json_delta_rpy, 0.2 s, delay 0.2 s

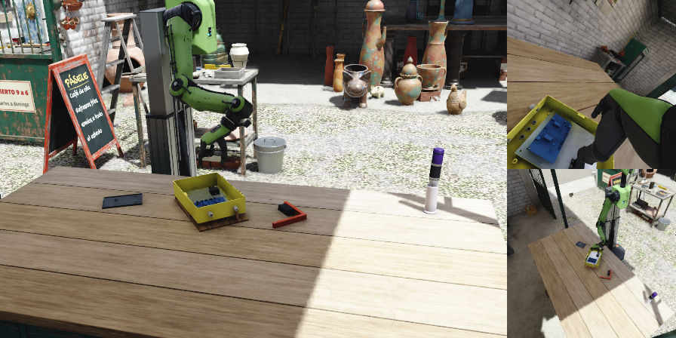R 366 -564 940, -7 -6 -100, -76 -64 10, 41, tips 15 9 124, 15 86 126, 6 43 74, -10 40 66. Base. Camera 1126 -2126 1590, -33 87 -37, 94 35 -3

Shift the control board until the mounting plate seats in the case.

{"arm": {"position": {"x": 4.0, "y": -19.2, "z": 3.7}, "rotation": {"roll": 1.2, "pitch": -0.3, "yaw": 0.0}, "grip": 0.44}}
